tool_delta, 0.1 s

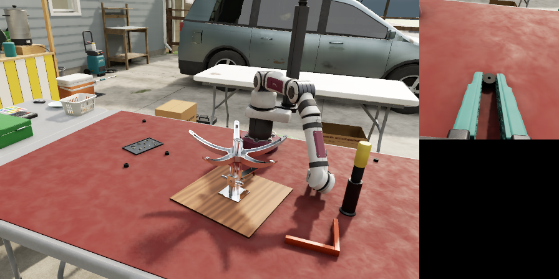R 413 545 942, 33 42 85, 93 0 -36, 18. Camera 557, 1 40 92, 100 -3 0

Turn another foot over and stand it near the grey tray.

R510501495500500500494
